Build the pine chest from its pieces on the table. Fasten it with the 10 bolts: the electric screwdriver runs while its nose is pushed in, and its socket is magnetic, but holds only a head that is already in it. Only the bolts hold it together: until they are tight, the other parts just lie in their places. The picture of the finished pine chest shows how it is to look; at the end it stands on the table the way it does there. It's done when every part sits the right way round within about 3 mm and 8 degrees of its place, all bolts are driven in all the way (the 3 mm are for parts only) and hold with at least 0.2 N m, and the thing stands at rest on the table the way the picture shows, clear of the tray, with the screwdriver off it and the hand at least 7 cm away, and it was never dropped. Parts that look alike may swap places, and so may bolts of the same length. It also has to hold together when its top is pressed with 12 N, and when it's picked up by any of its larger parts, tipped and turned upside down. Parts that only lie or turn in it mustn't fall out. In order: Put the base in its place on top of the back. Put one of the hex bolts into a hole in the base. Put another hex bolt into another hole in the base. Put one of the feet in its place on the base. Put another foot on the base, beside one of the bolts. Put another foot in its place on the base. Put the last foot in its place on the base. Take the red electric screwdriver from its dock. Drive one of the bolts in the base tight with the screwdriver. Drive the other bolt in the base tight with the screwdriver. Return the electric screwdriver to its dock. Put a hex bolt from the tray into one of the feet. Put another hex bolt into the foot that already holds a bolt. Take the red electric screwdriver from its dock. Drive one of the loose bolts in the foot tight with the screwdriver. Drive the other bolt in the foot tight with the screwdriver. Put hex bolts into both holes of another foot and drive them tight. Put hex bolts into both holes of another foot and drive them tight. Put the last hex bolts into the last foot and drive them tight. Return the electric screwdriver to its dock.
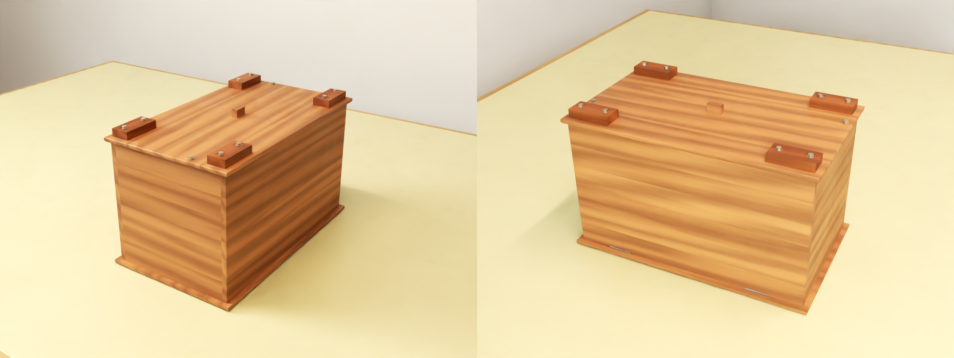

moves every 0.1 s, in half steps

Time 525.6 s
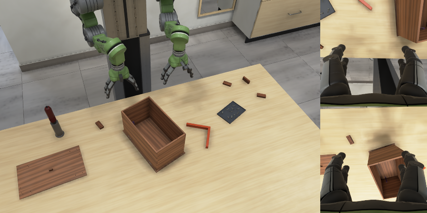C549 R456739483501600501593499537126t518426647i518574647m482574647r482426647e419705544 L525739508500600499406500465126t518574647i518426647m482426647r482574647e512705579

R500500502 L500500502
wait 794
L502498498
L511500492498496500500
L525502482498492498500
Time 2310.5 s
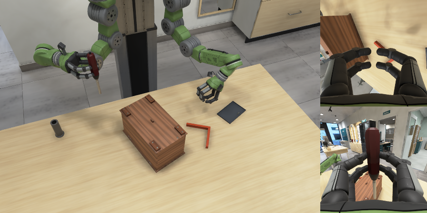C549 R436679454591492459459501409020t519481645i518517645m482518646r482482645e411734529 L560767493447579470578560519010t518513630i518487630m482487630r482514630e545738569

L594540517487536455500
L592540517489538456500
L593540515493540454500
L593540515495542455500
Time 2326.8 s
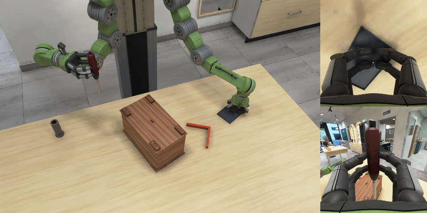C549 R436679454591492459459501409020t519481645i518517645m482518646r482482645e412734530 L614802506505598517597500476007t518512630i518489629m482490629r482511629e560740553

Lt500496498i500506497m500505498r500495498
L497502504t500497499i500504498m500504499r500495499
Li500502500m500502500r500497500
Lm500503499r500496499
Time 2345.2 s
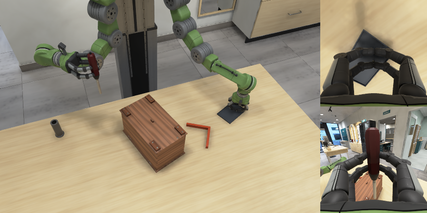C549 R436680456591492460460502409020t519482645i518517645m482518646r482482645e412734532 L614798509505598518597500476000t518508630i518494629m482494630r482507630e560737555

Ri501466481m501466481r501535480 B462520500
Ri501466481m501466481r501535480 B458522501
Ri501466482m501466482r501535481 L500496510 B463519501
Ri501466482m501466482r501535481 B476513500
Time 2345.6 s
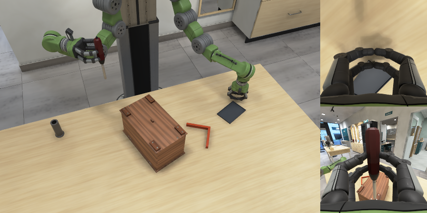C549 R439678476591491460460500409020t519481645i518517645m482518646r482482645e414734549 L616797528504599516597500476000t518508630i518494629m482494630r482507630e562737574

Ri501466481m501466481r501535480
Ri501466481m501466481r501535480
Ri501466482m501466482r501535481
Ri501466482m501466482r501535481
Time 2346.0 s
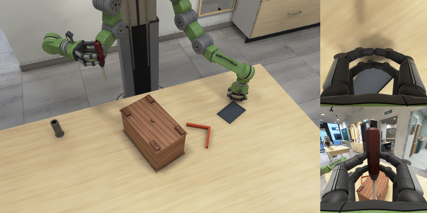C549 R439680475591492459459502409020t519481645i518517645m482518646r482482645e414734551 L616798528504598518597500476000t518508630i518494629m482494630r482507630e562736575

Ri501466481m501466481r501535480
Ri501466481m501466481r501535480
Ri501466482m501466482r501535481
Ri501466482m501466482r501535481
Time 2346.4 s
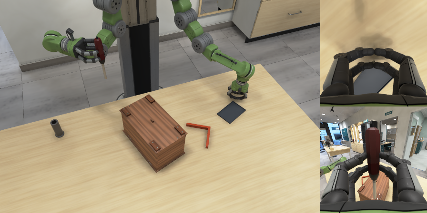C549 R439678477591492460459501409020t519481645i518517645m482518646r482482645e414734552 L616797529504598517597500476000t518508630i518494629m482494630r482507630e562737576

Ri501466481m501466481r501535480
Ri501466481m501466481r501535480
Ri501466482m501466482r501535481
Ri501466482m501466482r501535481
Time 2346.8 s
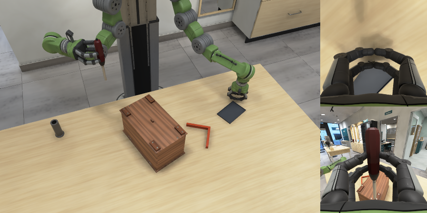C549 R439679476591492460460501409020t519481645i518517645m482518646r482482645e414734552 L616798528504598517597500476000t518508630i518494629m482494630r482507630e562736576

Ri501466481m501466481r501535480
Ri501466481m501466481r501535480
Ri501466482m501466482r501535481
Ri501466482m501466482r501535481
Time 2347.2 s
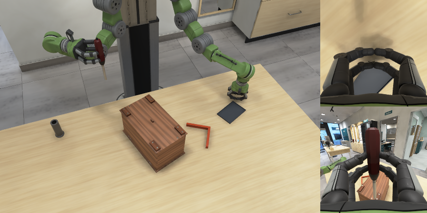C549 R439679476591492460459501409020t519481645i518517645m482518646r482482645e414734552 L616798529504598517597500476000t518508630i518494629m482494630r482507630e562737576

Ri501466481m501466481r501535480
Ri501466481m501466481r501535480
Ri501466482m501466482r501535481
Ri501466482m501466482r501535481
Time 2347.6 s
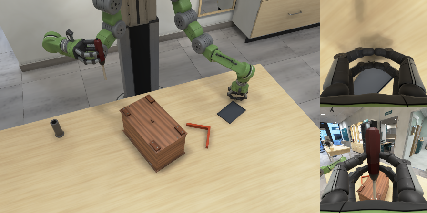C549 R439679476591492460460501409020t519481645i518517645m482518646r482482645e414734552 L616798529504598517597500476000t518508630i518494629m482494630r482507630e562737576

Ri501466481m501466481r501535480
Ri501466481m501466481r501535480
Ri501466482m501466482r501535481
Ri501466482m501466482r501535481 L498492502500496500500
Ri501466481m501466481r501535480 L492486499500490500500
Ri501466481m501466481r501535480 L484478497500478500500
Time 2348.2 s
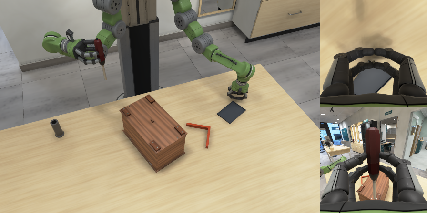C549 R439679476591492460460501409020t519481645i518517645m482518646r482482645e414734552 L616796528504598517598500479000t518508630i518494629m482494630r482507630e562736575

Ri501466482m501466482r501535481 L478474496500466500500
Ri501466482m501466482r501535481 L473474494500452500500
Ri501466481m501466481r501535480 L469476491500440500500
Ri501466481m501466481r501535480 L463478488500436502500
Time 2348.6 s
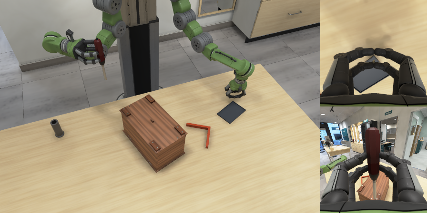C549 R439679476591492460460501409020t519481645i518517645m482518646r482482645e414734552 L610792527499598518599499512000t518508630i518494629m482494630r482507630e561734575

Ri501466482m501466482r501535481 L460476485500434502500
Ri501466482m501466482r501535481 L454474484500434502500
Ri501466481m501466481r501535480 L450472484500434500500
Ri501466481m501466481r501535480 L444470485500434500500
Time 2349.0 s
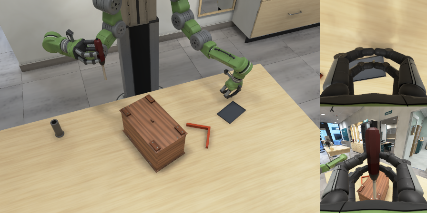C549 R439679476591492460460501409020t519481645i518517645m482518646r482482645e414734552 L600786523491599514583499556000t518508630i518494629m482494630r482507630e558730575

Ri501466482m501466482r501535481 L440468484500434502500
Ri501466482m501466482r501535481 L436468481500434502500t500499499
Ri501466481m501466481r501535480 L435468479500434502500
Ri501466481m501466481r501535480 L431468478500434502500
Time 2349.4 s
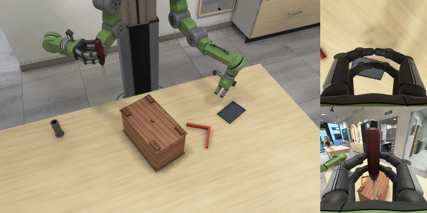C549 R439679476591492460460501409020t519481645i518517645m482518646r482482645e414734552 L587780519486599508548500588000t518508630i518494629m482494630r482507630e552725577

Ri501466482m501466482r501535481 L427466476500434502500
Ri501466482m501466482r501535481 L423464475500434502500e468484511
Ri501466481m501466481r501535480 L419464475499434504500
Ri501466481m501466481r501535480 L421466475499434506500
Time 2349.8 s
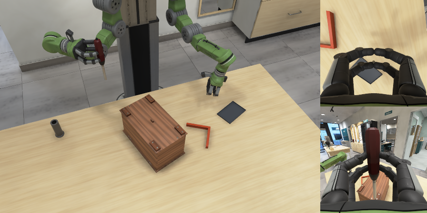C549 R439679476591492460460501409020t519481645i518517645m482518646r482482645e414733552 L571773513483599500503500600000t518507630i518494629m482494630r482507630e545722580

Ri501466482m501466482r501535481 L421468477498434510500
Ri501466482m501466482r501535481 L423468477495436515500
Ri501466481m501466481r501535480 L426468480492438521500e478510525
Ri501466481m501466481r501535480e498502498 L428470480488440524500e477530529
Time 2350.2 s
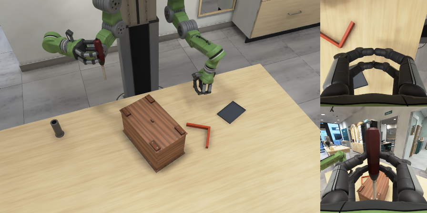C549 R439679476591492460460501409020t519481645i518517645m482518646r482482645e414734552 L554766508477596488457501590000t518507630i518494629m482494630r482507630e539720585

Ri501466482m501466482r501535481 L426472480484442524500e476540537
Ri501466482m501466482r501535481e502496502 L427468478480442523500
Ri501466481m501466481r501535480 L426472482478444523500e469534552
Ri501466481m501466481r501535480e502494502 L424468480474454522500
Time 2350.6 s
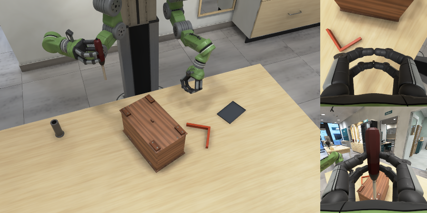C549 R439679476591492460460501409020t519481645i518517645m482518646r482482645e414734551 L541761503472590468427501568000t518507630i518494629m482494630r482507630e533727594

Ri501466481m501466481r501535480 L418472481472464522500
Ri501466482m501466482r501535481 L413466476468478521500
Ri501466482m501466482r501535481 L409472477466490521500
Ri501466481m501466481r501535480 L407470475462496522500
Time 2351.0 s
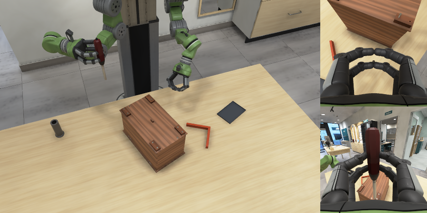C549 R439679476591492460460501409020t519481645i518517645m482518646r482482645e414734552 L520753497468574442413501549000t518507630i518494629m482494630r482507630e527732604

Ri501466481m501466481r501535480 L407472473460500524500
Ri501466482m501466482r501535481 L409474473455502525500
Ri501466482m501466482r501535481 L411476473451502524500
Ri501466481m501466481r501535480 L419482477449500526500
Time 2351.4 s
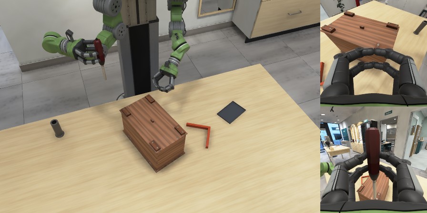C549 R439679476591492460460501409020t519481645i518517645m482518646r482482645e414734552 L503747491458552425413500549000t518507630i518494629m482494630r482507630e525739612

Ri501466481m501466481r501535480 L429488478449500528500
Ri501466481m501466481r501535480 L444494485453500525500
Ri501466482m501466482r501535481 L461498490463500518500t500498500i500502499m500502499r500498499
Ri501466482m501466482r501535481 L479502494474500512500
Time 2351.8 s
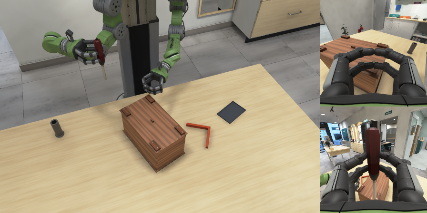C549 R439679476591492460460501409020t519481645i518517645m482518646r482482645e414734552 L488744486452514413413500549000t518507630i518494629m482494630r482507630e525747616

Ri501466481m501466481r501535480 L490502496485500508500
Ri501466481m501466481r501535480 L496500499
Ri501466481m501466481r501535480 Lt500499499
Ri501466482m501466482r501535481
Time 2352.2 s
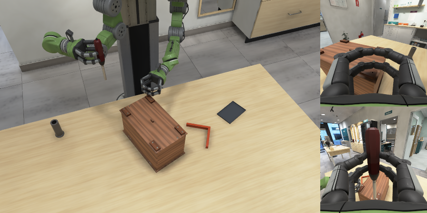C549 R439679476591492460460501409020t519481645i518517645m482518646r482482645e414734552 L486744485452507413413500549000t518507630i518494629m482494629r482507630e525749616

Ri501466482m501466482r501535481
Ri501466481m501466481r501535480
Ri501466481m501466481r501535480
Ri501466481m501466481r501535480
Ri501466482m501466482r501535481
Ri501466482m501466482r501535481
Ri501466481m501466481r501535480
Ri501466481m501466481r501535480
Ri501466481m501466481r501535480
Ri501466482m501466482r501535481
Ri501466482m501466482r501535481
Ri501466481m501466481r501535480
Ri501466481m501466481r501535480
Ri501466481m501466481r501535480
Ri501466482m501466482r501535481
Ri501466482m501466482r501535481
Rt499523489i501466481m501466481r501535480
Ri501466481m501466481r501535480
Ri501466482m501466482r501535481
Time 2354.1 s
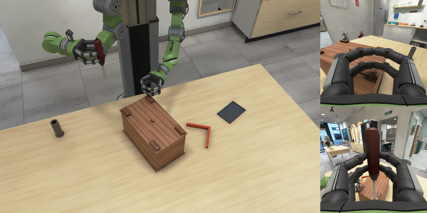C549 R439679476591492460460501409020t518481645i518517645m482518646r482482645e414734552 L486744485452507413413500549000t518507630i518494629m482494629r482507630e525749615

Ri501466482m501466481r501535480
Ri501466482m501466481r501535480
Ri501466482m501466482r501535481
Ri501466482m501466482r501535481
Ri501466482m501466482r501535481
Ri501466482m501466482r501535481
Ri501466482m501466482r501535481
Ri501466482m501466482r501535481
Ri501466482r501535481
Ri501466482r501535481
Ri501466482
Ri501466482
Ri501466482
hold
hold
hold
hold
hold
hold
hold
hold
hold
hold
hold
hold
hold
hold
hold
Rt501523490
hold
Rt501523489m500466481
Rt500523489
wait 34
L505506507
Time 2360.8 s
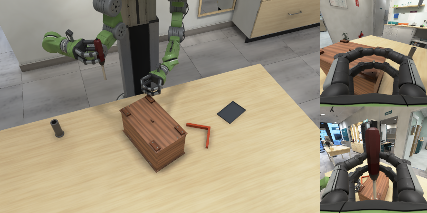C549 R439679476591492460460501409020t518481645i518517645m482518646r482482645e414734552 L486744485452507413413500549000t518507630i518494629m482494629r482507630e525749615

L509518510
L507518507
L505508505
hold
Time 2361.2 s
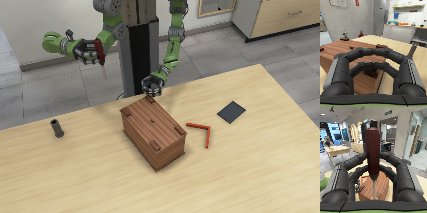C549 R439679476591492460460501409020t518481645i518517645m482518646r482482645e414734552 L487747486452507413413501549000t518507630i518494629m482494629r482507630e525750617

hold
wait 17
L500498502498500500500
L500500502495500503500
L502500502495500505500
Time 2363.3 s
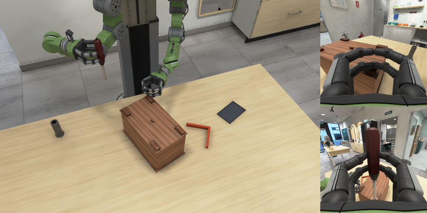C549 R439679476591492460460501409020t518481645i518517645m482518646r482482645e414734552 L487748486451505413413500549000t518507630i518494629m482494629r482507630e525751617

hold
hold
L501498504498500500500
hold
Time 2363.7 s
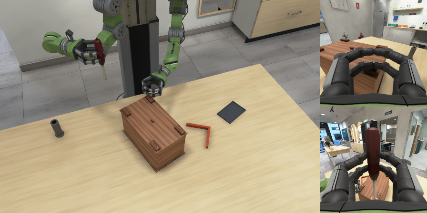C549 R439679476591492460460501409020t518481645i518517645m482518646r482482645e414734552 L487748486451503413413500549000t518507630i518494629m482494629r482507630e525752617

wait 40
Rm499466482
hold
hold
Ri499466482
Ri499466482m499466482
Ri499466482m499466482
Ri499466482m499466482r499535481
Ri499466482m499466482r499535481
Ri499466482m499466482r499535481
Ri499466482m499466482r499535481
Ri499466482m499466482r499535481
Ri499466482m499466482r499535481
Ri499466482m499466482r499535481
Ri499466482m499466482r499535481
Ri499466482m499466482r499535481
Ri499466482m499466482r499535481
Ri499466482m499466482r499535481
Ri499466482m499466482r499535481 L502500502
Ri499466482m499466482r499535481 L502504502
Ri499466482m499466482r499535481
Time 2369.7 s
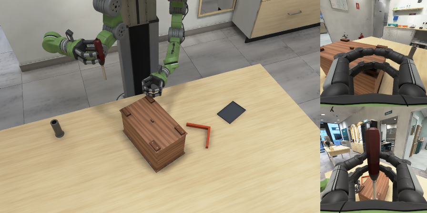C549 R439679476591492460460501409020t518481645i518517645m482518646r482482645e414734552 L487748486451503413413500549000t518507630i518494629m482494629r482507630e525752617

Ri499466482m499466482r499535481
Ri499466482m499466482r499535481
Ri499468482m499467482r499534481 Lm500502499
Ri499468482m499467482r499534481
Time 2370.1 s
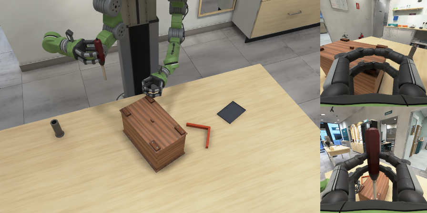C549 R439679476591492460460501409018t518482645i518516645m482517645r482483645e414734552 L487748486451503413413500549000t518507630i518495629m482494629r482507630e525752617

Ri499468482m499467482r499534481
Ri499468482m499467482r499534481
Ri499468482m499467482r499534481
Ri499468482m499467482r499534481
Ri499468482m499467482r499534481
Ri499468482m499467482r499534481
Ri499468482m499467482r499534481
Ri499468482m499467482r499534481
Ri499468482m499467482r499534481
Ri499468482m499467482r499534481
Ri499468482m499467482r499534481
Ri499468482m499467482r499534481
Ri499468482m499467482r499534481
Ri499468482m499467482r499534481 L502500502
Ri499468482m499467482r499534481
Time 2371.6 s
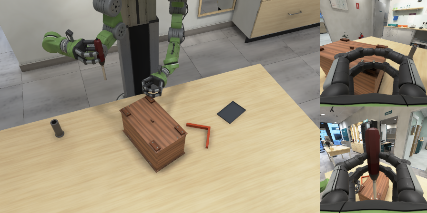C549 R439679476591492460460501409018t518482645i518516645m482517645r482483645e414734552 L487748486451503413413500549000t518507630i518495629m482494629r482507630e525752617

Ri499468482m499467482r499534481 L502500502
Ri499468482m499467482r499534481
Ri499468482m499467482r499534481 Lt500501500i500499500m500500499r500500499
Ri499468482m499467482r499534481 Lt500504500i500495501m500496500r500504500
